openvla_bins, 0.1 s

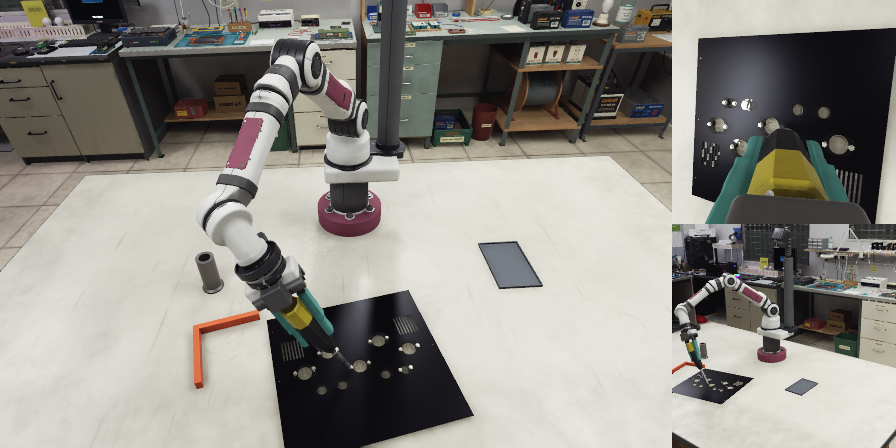R -34 174 652, 46 75 48, -87 47 11, 33. Camera 675, -3 -78 -62

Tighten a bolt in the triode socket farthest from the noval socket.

129 125 126 127 125 132 1
